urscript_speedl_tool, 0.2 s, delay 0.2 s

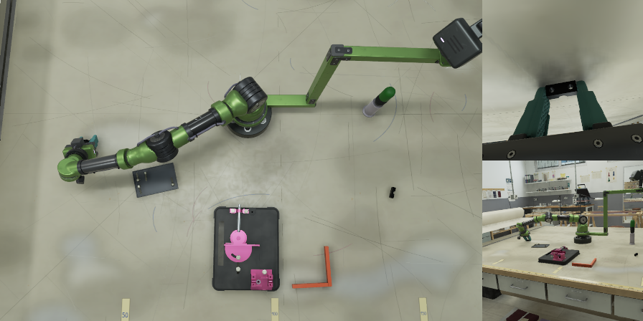R -536 1345 318, -8 79 61, -99 0 -13, 38. Camera 1364, 1 98 18, 100 -1 0

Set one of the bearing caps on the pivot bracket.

speedl(in_tool([-0.018, -0.039, -0.087, 0.05, 0.11, -0.20]), a=5)
rq_move(183)
